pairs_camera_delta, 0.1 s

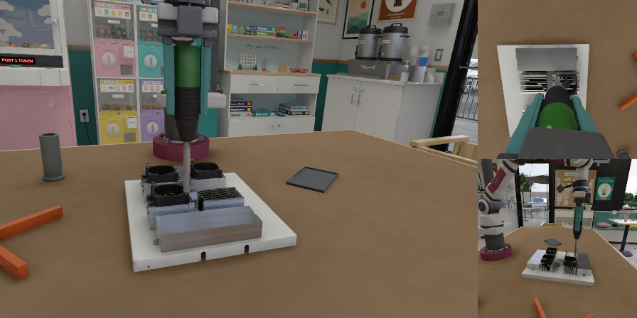R -78 -80 498, -5 95 29, -97 3 -25, 37. Camera 298, 5 -95 -30

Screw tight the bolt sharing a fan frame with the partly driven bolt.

position x=-1 y=+4 z=+1 rotation rx=+0.2 ry=+0.0 rz=+0.3 grip=-10
